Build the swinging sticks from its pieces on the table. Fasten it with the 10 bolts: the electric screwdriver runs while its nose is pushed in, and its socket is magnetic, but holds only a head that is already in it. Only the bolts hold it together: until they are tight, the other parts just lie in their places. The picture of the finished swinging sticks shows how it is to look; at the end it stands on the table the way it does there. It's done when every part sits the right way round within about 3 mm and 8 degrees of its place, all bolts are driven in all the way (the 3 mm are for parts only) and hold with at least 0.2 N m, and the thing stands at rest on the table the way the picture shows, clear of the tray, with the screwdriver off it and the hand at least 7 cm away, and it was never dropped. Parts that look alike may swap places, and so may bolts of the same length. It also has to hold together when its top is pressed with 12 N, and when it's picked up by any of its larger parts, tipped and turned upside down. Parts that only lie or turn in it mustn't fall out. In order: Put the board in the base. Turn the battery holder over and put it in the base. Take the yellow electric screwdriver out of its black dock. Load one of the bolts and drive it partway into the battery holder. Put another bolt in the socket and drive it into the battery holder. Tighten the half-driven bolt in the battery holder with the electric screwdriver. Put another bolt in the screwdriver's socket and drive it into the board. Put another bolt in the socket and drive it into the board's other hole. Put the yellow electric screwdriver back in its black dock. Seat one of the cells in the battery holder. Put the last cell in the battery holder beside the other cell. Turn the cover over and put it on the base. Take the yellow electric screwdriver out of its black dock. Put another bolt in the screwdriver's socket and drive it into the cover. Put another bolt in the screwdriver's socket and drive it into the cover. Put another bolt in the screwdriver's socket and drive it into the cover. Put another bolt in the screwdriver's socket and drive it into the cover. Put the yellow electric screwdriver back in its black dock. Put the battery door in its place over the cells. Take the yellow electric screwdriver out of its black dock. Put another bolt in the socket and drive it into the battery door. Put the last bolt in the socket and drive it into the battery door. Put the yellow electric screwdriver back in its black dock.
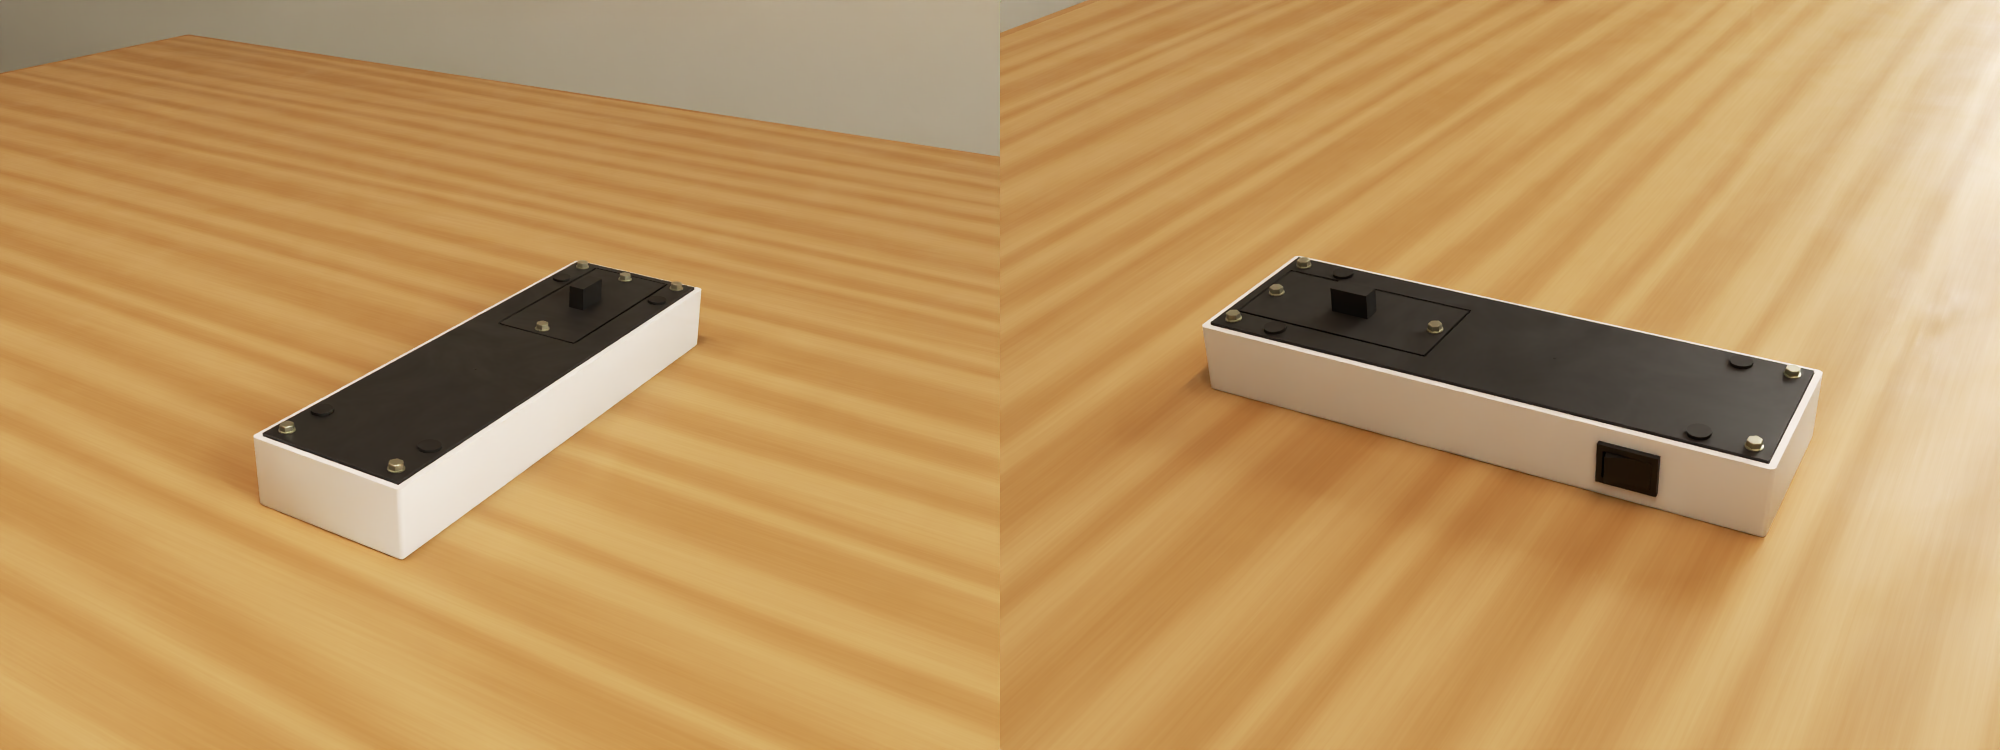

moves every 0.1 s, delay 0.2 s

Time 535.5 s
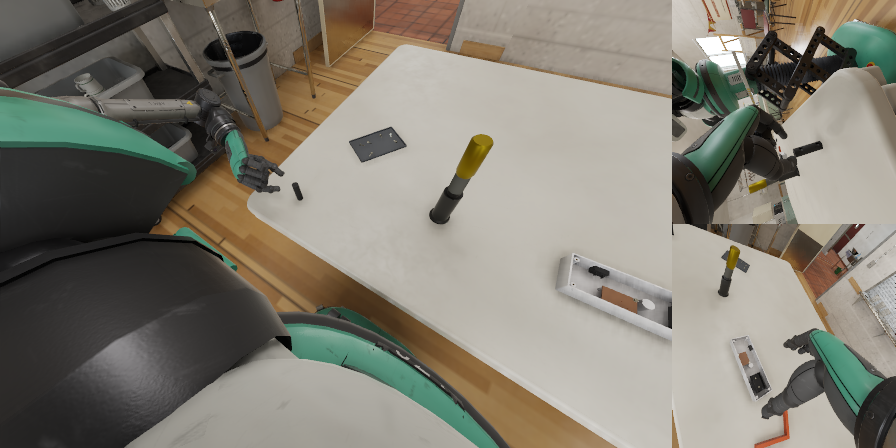C561 R632545245499600500490500599096t515488623i521602625m504606625r487606621l472605602e606554170 L454606342582557493508500600018t515477624i515430625m507457574r490460566l478461560e393532305 E535554

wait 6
L501501499
L503503499
L507505499
L510507500500500499500
L513508500
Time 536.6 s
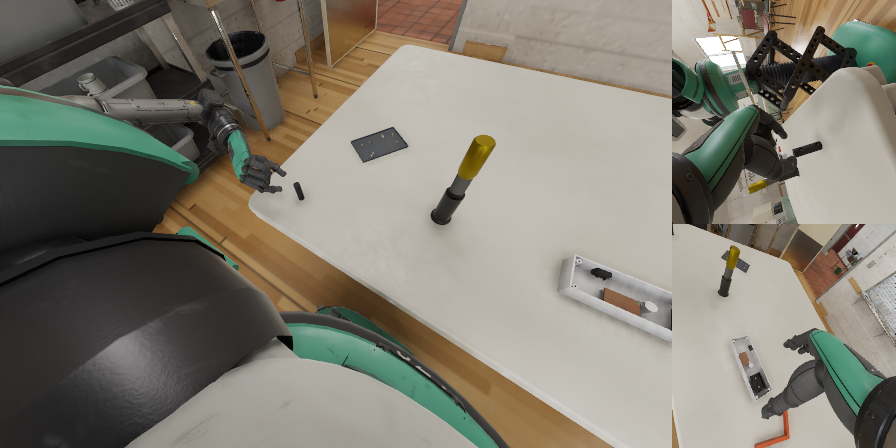C561 R632545244499600500491500600096t515488623i521602625m504606625r487606621l472604602e605554170 L455606342582557492509500600018t515477624i515430625m507457574r490460566l478461560e394532306 E535554

L515510500
L514510499
L510508499
L506504499
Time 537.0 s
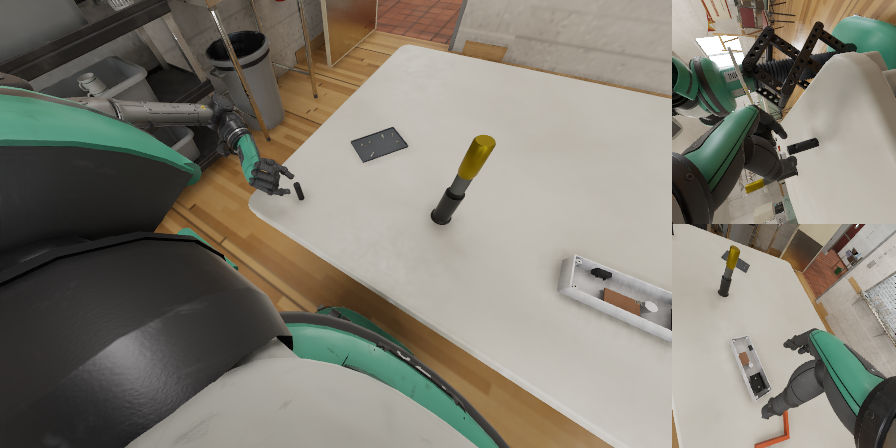C561 R632545244499600500491500600096t515488623i521602625m504606625r487606621l472604602e605554170 L460610342582557492509500600018t515477624i515430625m507457574r490460566l478461560e396533309 E535554

L504502500
hold
L501500500
hold
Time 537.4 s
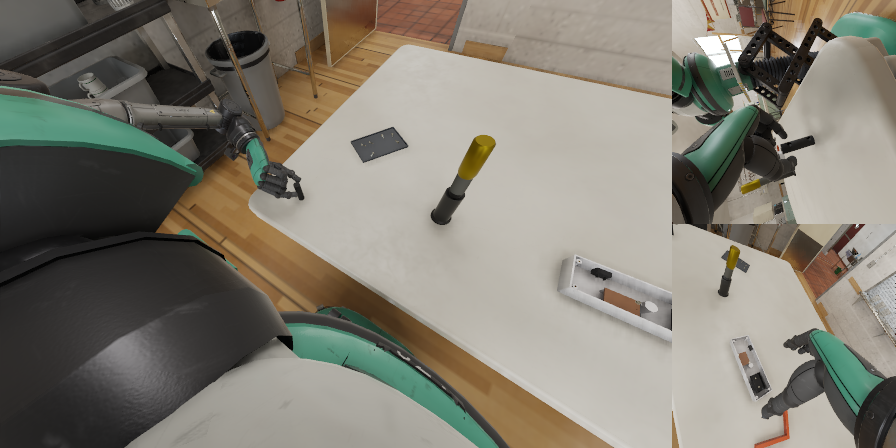C561 R632545244499600500491500600096t515488623i521602625m504606625r487606621l472605602e605554170 L463612342582557492509500600018t515477624i515430625m507457574r490460566l478461560e397534311 E535554

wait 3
L500500500
hold
hold
Lt500499500i500501500
Lt500496500i500503500
hold
Lt500496500i500504500
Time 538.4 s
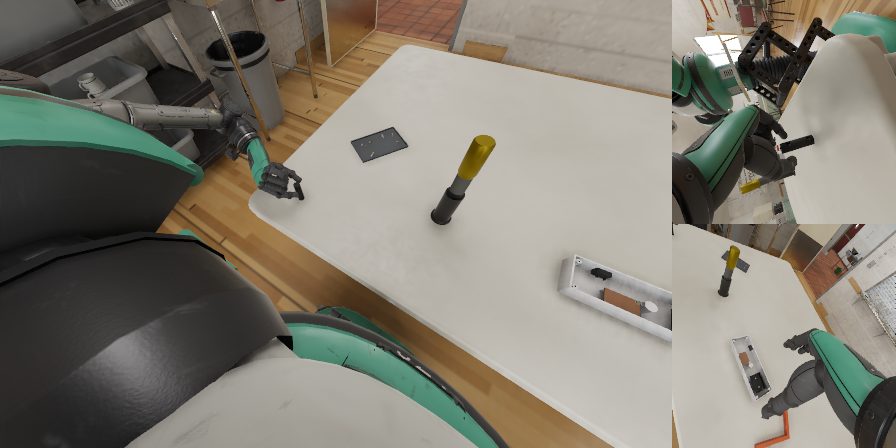C561 R632545244499600500491500600096t515488623i521602625m504606625r487606621l472604602e605554170 L463612342582557492509500600018t515476624i515430625m507457574r490460566l478461560e397534311 E535554

Lt500497500i500504500
Lt500497500
Lt500497500i500504500
Lt500497500i500504500
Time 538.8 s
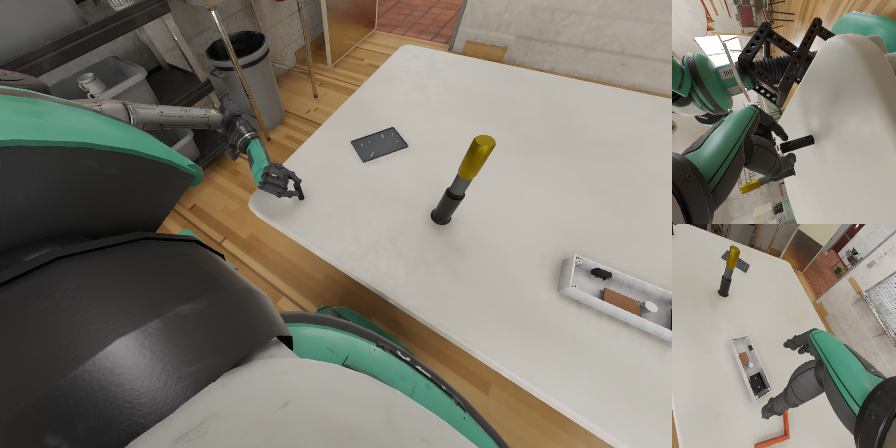C561 R632545244499600500491500600096t515488623i521602625m504606625r487606621l472604602e605554170 L463612342582557492509500600011t515471624i516435625m507457574r490460566l478461560e397534311 E535554

Lt500497500i500504500
Lt500497500i500504500
Lt500499500i500501500
Li500502499m500500499r500500499l501500499
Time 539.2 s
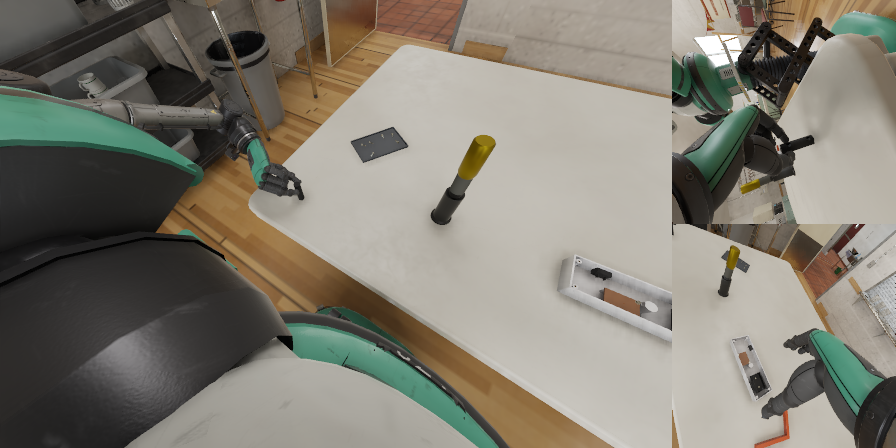C561 R632545244499600500491500600096t515488623i521602625m504606625r487606621l472604602e605554170 L463612342582557492509500600006t515469624i516439625m507457574r490460566l478461560e397534311 E535554

Lt500499499m500500498r500500498l501500498
Lt500497499i500503499r500500497
Lm500500498l500500498
Lm500500498
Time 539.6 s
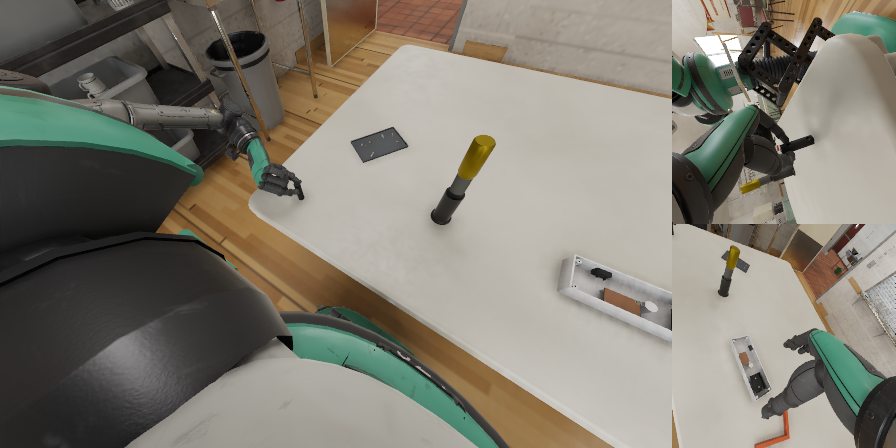C561 R632545244499600500491500600096t515488623i521602625m504606625r487606621l472604602e605554170 L463612342582557492509500600006t515469624i516440625m507457573r490460565l479461558e397534311 E535554

Lr500499499
Lt500494499i501506499
Lt501489497i502510497m500500498r500499498l500499498
Lt501486496i502514496m500500497r500500497
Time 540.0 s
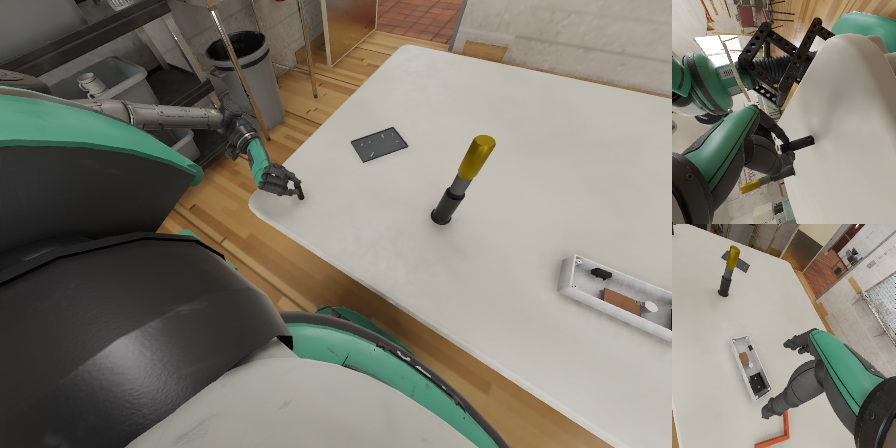C561 R632545244499600500491500600096t515488623i521602625m504606625r487606621l472604602e605554170 L463612342582557492509500600005t515468624i516440625m507457571r490459563l479461557e397534311 E535554

Lt501486496i502514495m500500497l501499498
Lm500500497r500500497l500499498
Lm500500497l500499498
Lm500500497r499499497l500500498
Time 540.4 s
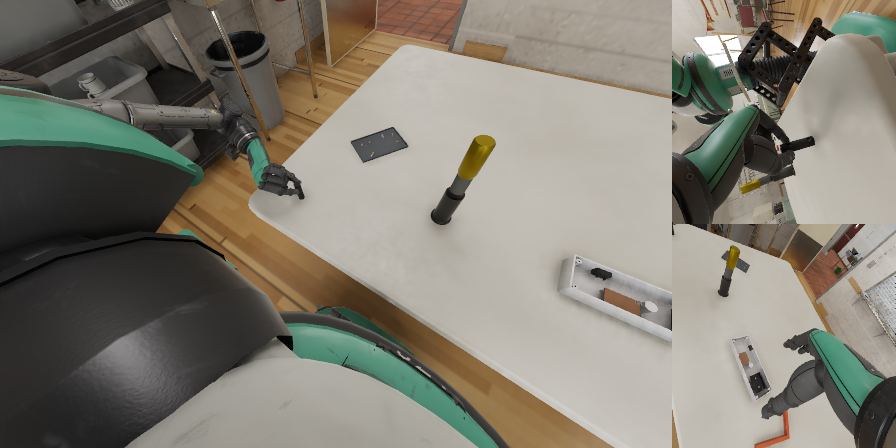C561 R632545244499600500491500600096t515488623i521602625m504606625r487606621l472604602e605554170 L463612342582557492509500600003t515467624i516441625m507456568r490459560l479460555e397534311 E535554

Lm500500497l500499498
Lm500499498r500499498
L500499500
L500497500500499501500t502486496i502512496m500499499r500499499l500500499
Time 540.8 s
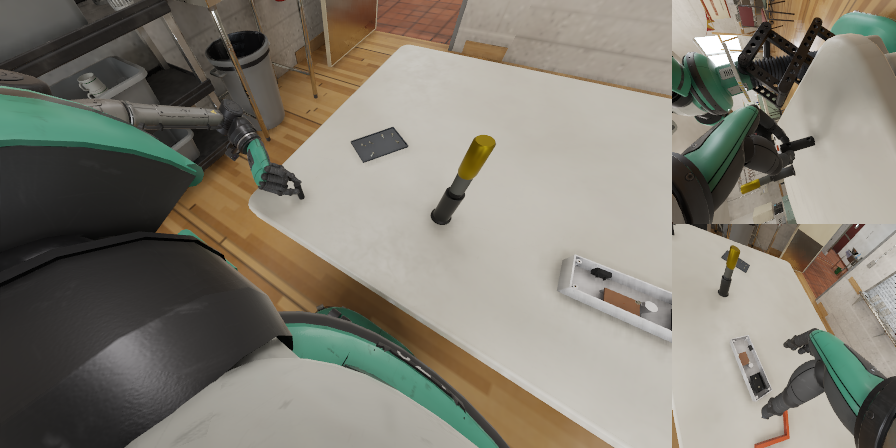C561 R632545244499600500491500600096t515488623i521602625m504606625r487606621l472604602e605554170 L463612342582557492509500600004t515467624i516441625m507456564r490458557l478458552e397534311 E535554

L501496500501499505500
L503495499501500509500
L505496499501501513500
L506496499501500516500i502513495
L507497500502500518500
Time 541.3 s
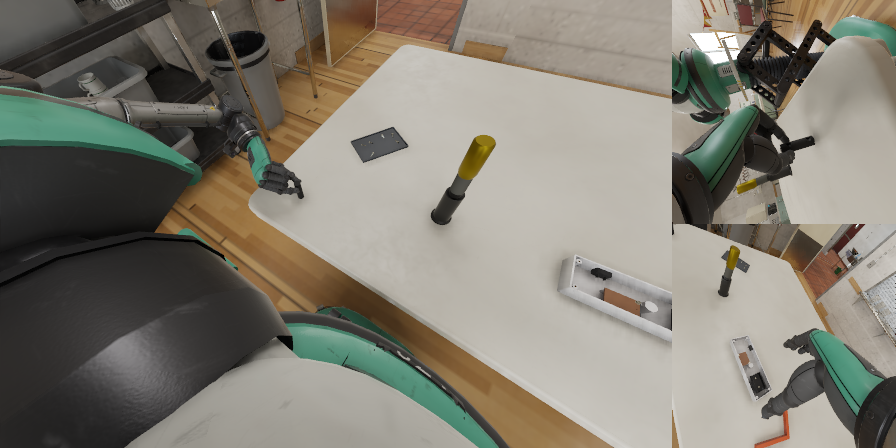C561 R632545244499600500491500600096t515488623i521602625m504606625r487606621l472604602e606554170 L464611342580560494508500600004t515467624i516441625m507455563r490457556l478458551e396534310 E535554

L506497500502500519500
L506498499501500519500
L507499499501500519500
L507500500502500519500
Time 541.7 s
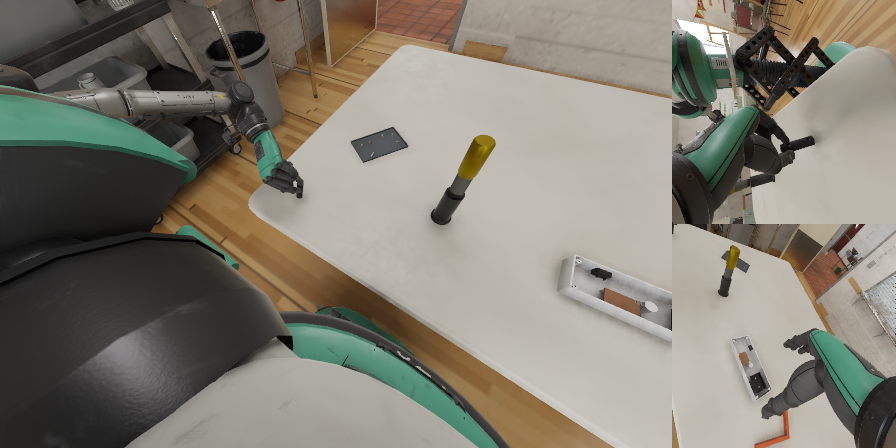C561 R632545244499600500491500600096t515488623i521602625m504606625r487606621l472605602e605554170 L465611342561579495509500600004t515467624i516441625m507455563r490457556l478458551e397533310 E535554

L507501500502500518500
L507501499501500518500
L507502499501500519500
L507502499502500519500
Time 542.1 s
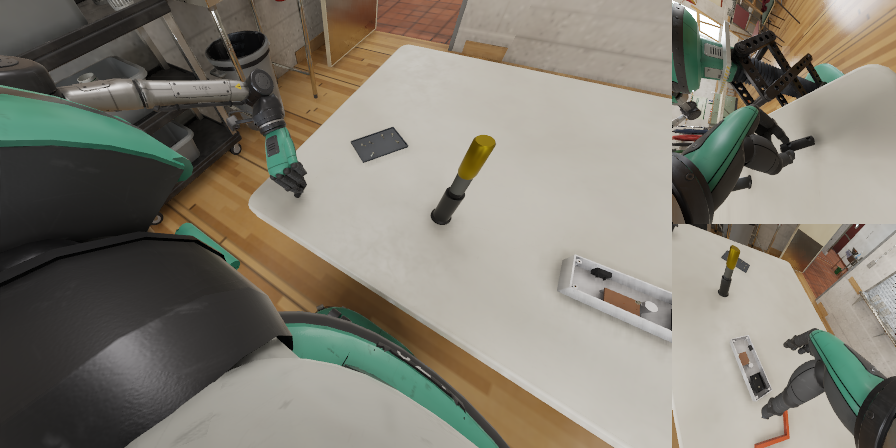C561 R632545244499600500491500600096t515488623i521602625m504606625r487606621l472604602e605554170 L467611342539592497509499600004t515467624i516441625m507455563r490457556l478458551e400534314 E535554

L506503499502500519500
L506503499502500518500
L506505499502500518500
L507505499502500519500e525502517
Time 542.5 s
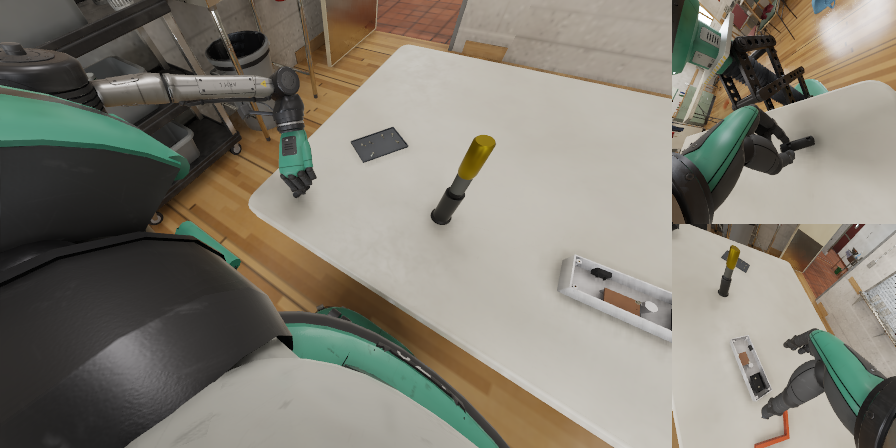C561 R632545244499600500491500600096t515488623i521602625m504606625r487606621l472605602e605554170 L469612341514599499509500600004t515467624i516441625m507455563r490457556l478458551e407536320 E535554

L506506499501500519500
L506505500501500519500
L506507499502500518500
L506508499502500518500
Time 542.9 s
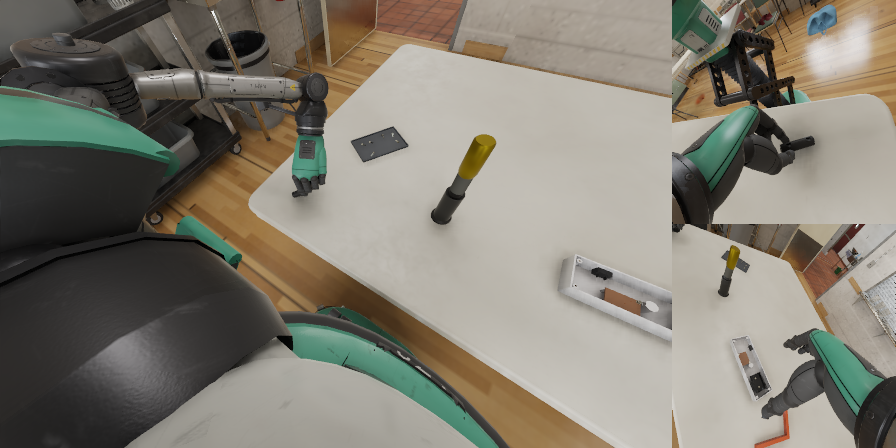C561 R632545244499600500491500600096t515488623i521602625m504606625r487606621l472604602e606554170 L470614341488599502509500600004t515467624i516441625m507455563r490457556l478458551e417537327 E535554

L505508499502500518500
L505508499502500518500
L504509499502500518500
L504508500501500515500
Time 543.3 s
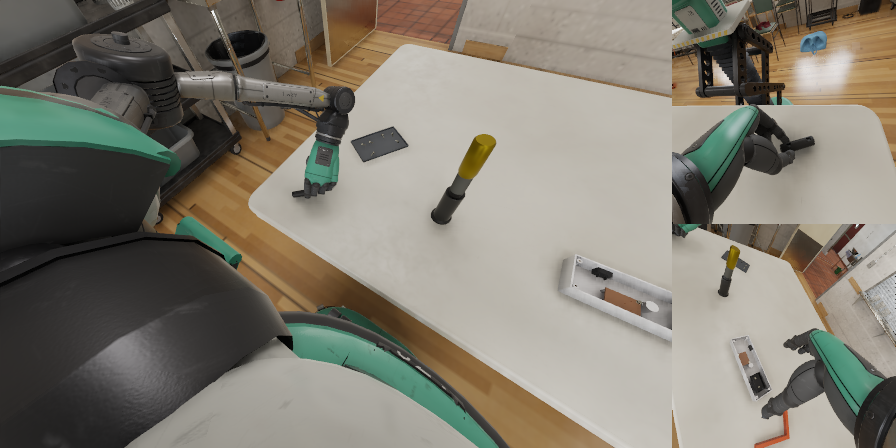C561 R632545244499600500491500600096t515488623i521602625m504606625r487606621l472604602e606554169 L471617341466594503509500600004t515467624i516441625m507455563r490457556l478458551e428540331 E535554

L503505500501500510500
L501503500501500505500
L500501500
hold
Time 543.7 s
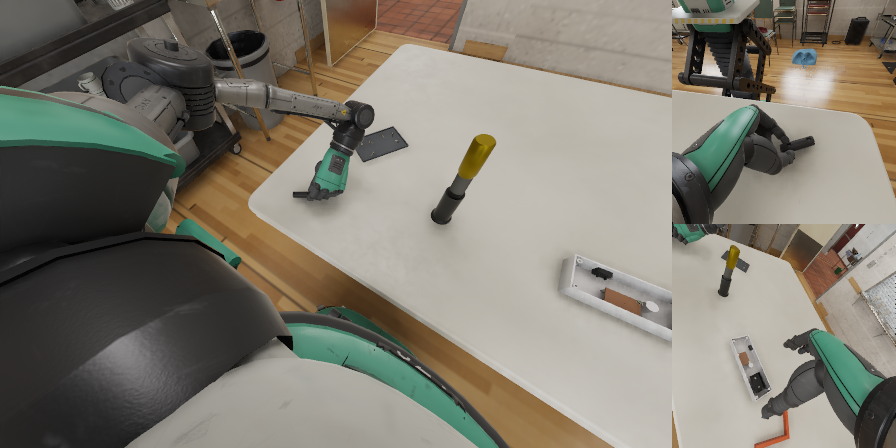C561 R632545244499600500491500600096t515488623i521602625m504606625r487606621l472604602e605554169 L472620341445584505509500600004t515467624i516441625m507455563r490457556l478458551e439543334 E535554

hold
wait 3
L500501499
hold
L500502500499500501500
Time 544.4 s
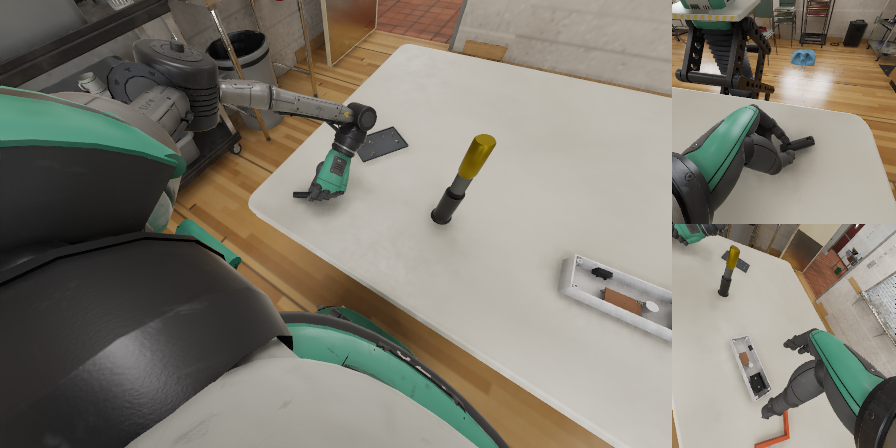C561 R632545244499600500491500600096t515488623i521602625m504606625r487606621l472604602e605554169 L472620341443582506509499600004t515467624i516441625m507455563r490457556l478458551e439543334 E535554

L500502500
L500502500500500500500
L499499500
Li502512496
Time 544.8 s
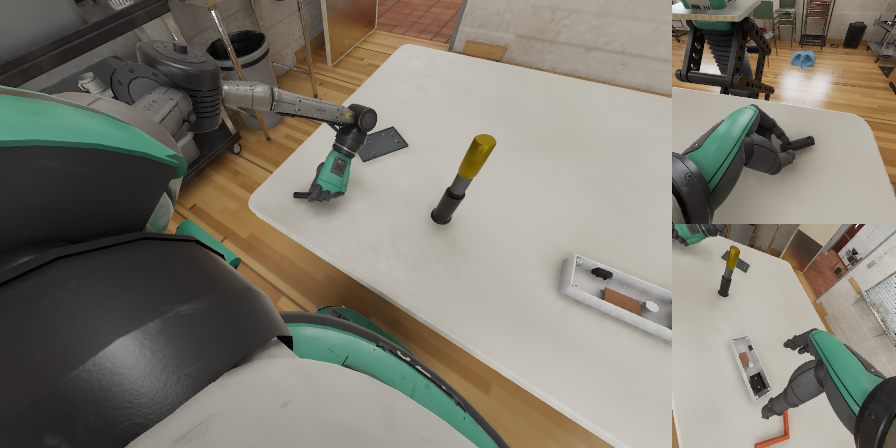C561 R632545244499600500491500600096t515488623i521602625m504606625r487606621l472605602e605554170 L473621341443582505509500600004t516467624i516441625m507455563r490457556l478458551e440544334 E535554

hold
hold
hold
hold
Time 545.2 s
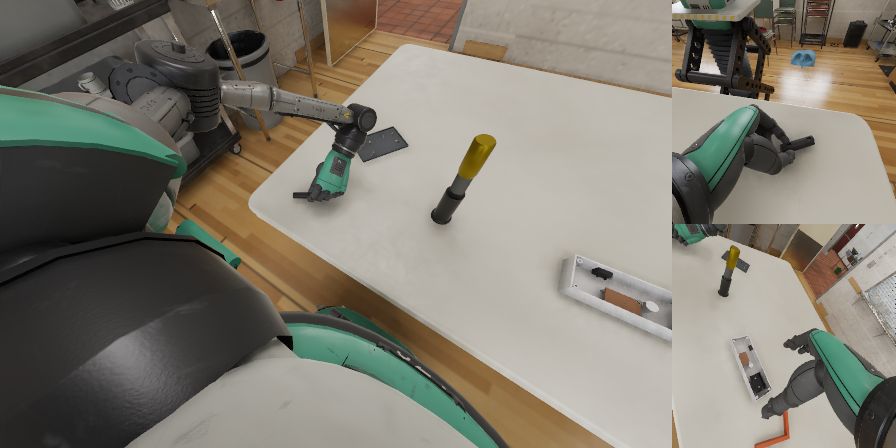C561 R632545244499600500491500600096t515488623i521602625m504606625r487606621l472604602e605554169 L472621341443582506509500600004t516467624i516441625m507455563r490457556l478458551e440543334 E535554

L500500500
Lt501485495i502514495
Lt501484495i502515495
Lt501490497i502509497
Lt500498500i500502500
Lt500501500i500499500
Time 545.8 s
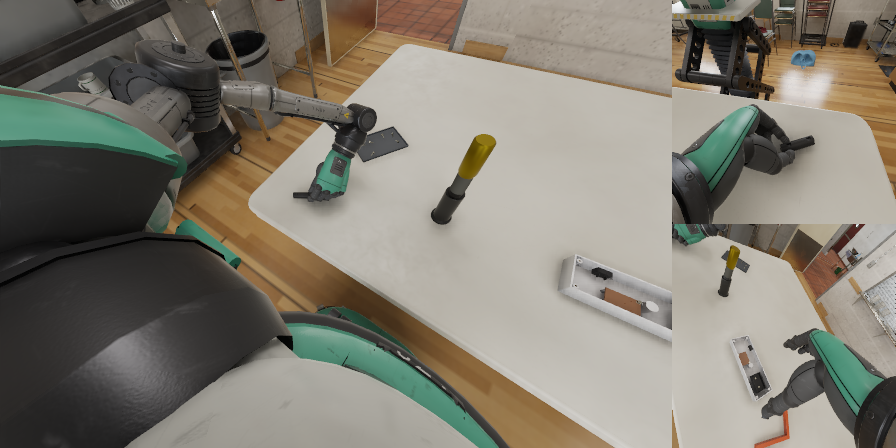C561 R632545244499600500491500600096t515488623i521602625m504606625r487606621l472605602e605554170 L472621341443582506509500600004t516467624i516441625m507455563r490457556l478458551e440543334 E535554

Lt500502500i500499500
hold
hold
Lt500502500i499498500
hold
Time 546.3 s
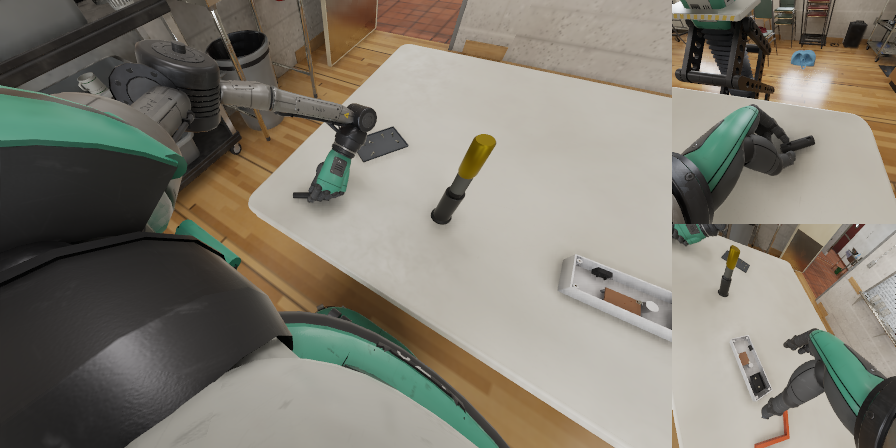C561 R632545244499600500491500600096t515488623i521602625m504606625r487606621l472604602e605554170 L472621341443582506509500600007t516469624i516439626m507455563r490457556l478458551e440543334 E535554

hold
Li500498500m500501505r500501502l501502504
Lt500502500i500497500
Li500497500m500501503r500502506l500501502
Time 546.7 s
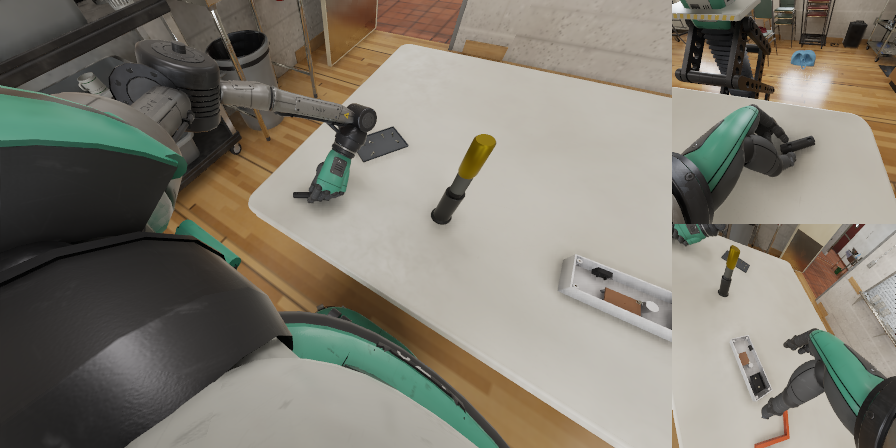C561 R632545244499600500491500600096t515488623i521602625m504606625r487606621l472604602e605554169 L472621341443582506509500600010t515471624i515437626m507455563r490457556l478458551e440543334 E535554

Lm499500506r500501504l500501504
hold
Lr500500502l501501504
Lm500500502r500500502
